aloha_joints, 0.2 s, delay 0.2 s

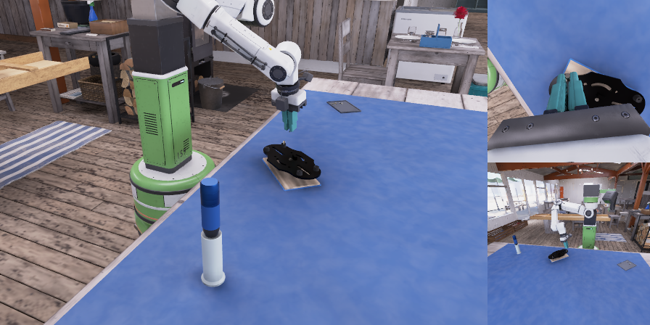R joints 103 104 -121 122 -79 51 -69, 553 -212 114, 5 22 -97, 97 -23 -1, 8. Torso joints 389. Base. Camera 891 -1287 557, -37 81 -46, 91 42 0
[1.803, 1.816, -2.107, 2.126, -1.383, 0.896, -1.211, 0.09, 0.389, 0.000, 0.000, 0.000]

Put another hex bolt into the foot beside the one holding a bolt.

[2.008, 1.729, -2.131, 1.961, -1.249, 0.967, -1.595, 0.00, 0.389, 0.000, 0.000, 0.000]
